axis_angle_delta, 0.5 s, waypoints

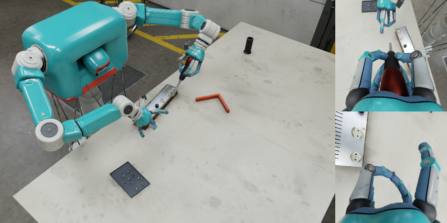R 458 -4 79, 24 56 -79, 92 -40 -1, 0, tips 0 -5 110, 75 0 122, 0 6 109, -76 0 122. L 466 202 246, -11 -64 -76, -81 -39 45, 22, tips 0 19 120, 18 0 120, 0 -17 119, -18 0 120. Base. Camera 1098 -713 1091, -45 56 -70, 78 63 0

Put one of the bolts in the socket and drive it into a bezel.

right position: 0.0 0.0 0.0; thumb: 0.0 0.6 -0.5; index: 0.1 0.0 0.0; middle: 0.0 -1.1 -0.9; ring: 0.0 0.0 0.0
left position: 2.2 -3.7 -2.1; rotation: -0.39 -0.62 -0.68 31.6; gripper: 0.7; thumb: 0.0 -2.0 -1.2; index: -2.6 0.7 -1.8; middle: -0.1 2.0 -1.2; ring: 2.7 0.7 -1.9
base: 0.0 0.0 0.0
